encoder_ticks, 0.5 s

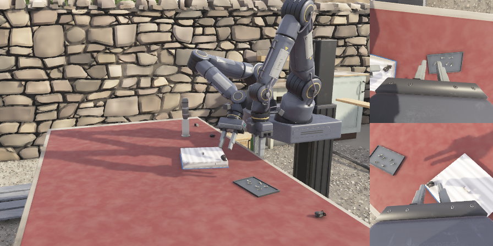R joints -7 77 42 116 47 -56 -83, 384 145 84, 46 40 -79, 66 -75 1, 32. L joints 11 24 -16 125 -27 25 -1, 330 332 112, 0 -1 -100, 0 100 -1, 26. Torso joints 546. Base. Camera 955 1454 531, -28 -93 -24, -96 29 -2
1970,2926,2524,3365,2587,1411,1107,32,2169,2320,1861,3475,1744,2336,2034,26,546,0,0,2048

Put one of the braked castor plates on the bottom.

1968,2927,2524,3363,2588,1411,1106,32,2170,2321,1861,3474,1744,2336,2032,26,546,0,28,2048
